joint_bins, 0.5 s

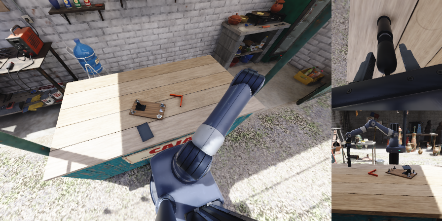R joints 58 70 39 1 62 -5, 416 -573 939, 9 -12 -99, 81 58 0, 50. Torso joints 590. Base. Camera 9 129 1604, 54 -17 -82, -31 -95 0

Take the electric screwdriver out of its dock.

128 135 128 128 121 128 115 128 128 128 128
